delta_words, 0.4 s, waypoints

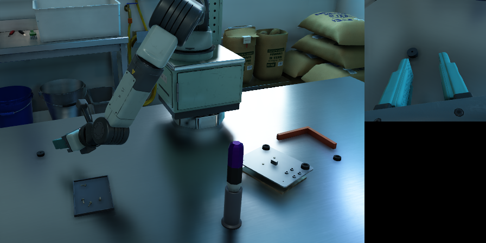R -354 540 965, -75 41 52, 57 0 82, 38. Camera 1364, 0 44 90, 100 1 0

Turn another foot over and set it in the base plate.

R left 72 down 26 away 11 cw 12
